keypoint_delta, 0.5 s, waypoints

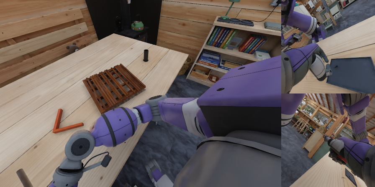R -203 397 -143, -17 81 -56, -14 -58 -80, 0, tips 66 95 80, 21 33 66, 5 32 67, -11 32 65. L -537 444 -223, 7 100 -2, -98 7 17, 0, tips 18 -36 106, 18 -58 107, 6 -44 74, -10 -40 66. Base. Head -38 52. Camera 486, 0 79 61, 100 0 0

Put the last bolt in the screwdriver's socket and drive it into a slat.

R500499499500500502500501502t498502500i500501497m500503492r500504493 L500521497495500500504500499t500501500i500500500m500500499r500500500 B500500500 E501500
